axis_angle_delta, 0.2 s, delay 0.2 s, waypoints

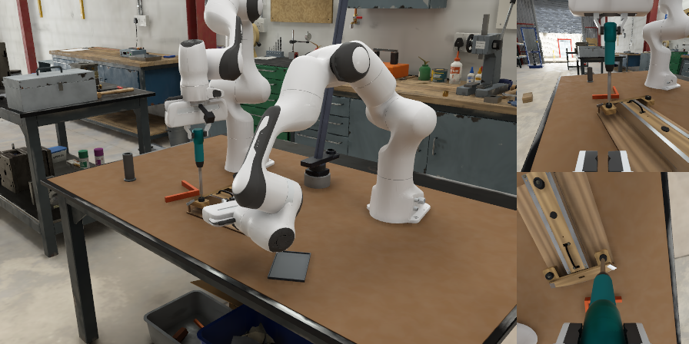R 485 -101 279, 1 4 -100, 97 -25 0, 34. L 577 142 143, -28 -96 0, -96 28 0, 9. Camera 1456 1135 686, -67 -67 -33, -70 71 -1

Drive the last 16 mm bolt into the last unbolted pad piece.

right position: 0.0 0.0 0.2; gripper: 0.0
left position: 0.0 0.0 0.0; rotation: 0.99 -0.12 0.02 0.3; gripper: 0.9
